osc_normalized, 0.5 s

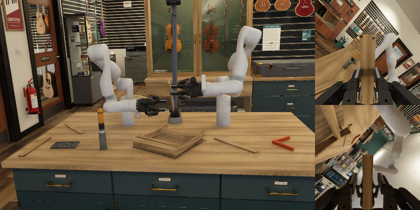R 379 -38 220, 0 100 0, -71 0 70, 48. L 493 44 333, 0 -100 0, -70 0 71, 31. Camera 2002 176 633, -96 -14 -24, -14 99 -4

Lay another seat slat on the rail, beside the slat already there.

[-0.001, 0.182, 0.001, 0.006, 0.013, -0.012, -0.01, 0.000, 0.000, 0.000, 0.000, 0.000, 0.000, 0.49]
